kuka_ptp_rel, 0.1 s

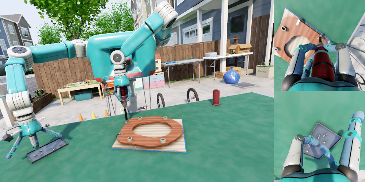R joints 68 66 -99 81 -83 52 -3, 468 -427 43, -1 2 -100, -88 -48 0, 9, tips 0 -11 111, 94 0 111, 0 11 111, -96 0 109. L joints 108 15 -106 100 -77 54 -21, 332 -34 160, -1 -2 -100, -50 -87 2, 28, tips 0 23 122, 17 0 122, 0 -18 123, -24 0 122. Torso joints 486. Base. Camera 1055 -23 382, -96 8 -25, 12 99 -12

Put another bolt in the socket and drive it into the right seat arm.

R: GRIP(9.5)
L: PTP_REL {A1 -0.14, A2 -0.20, A3 -0.07, A4 -0.24, A5 -0.08, A6 -0.05, A7 -0.02}
L: GRIP(13.0)
